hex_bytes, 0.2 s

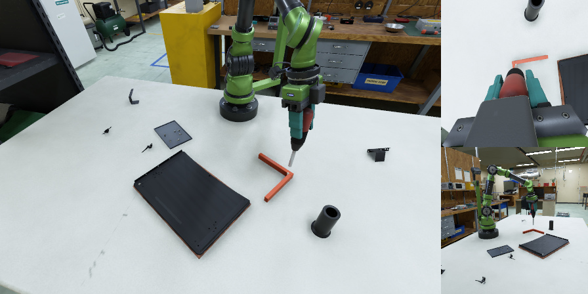R 198 341 423, 17 97 -18, -73 0 -68, 41. Camera 542, -2 69 73, 100 2 0

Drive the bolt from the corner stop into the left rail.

800800800800800800AC6
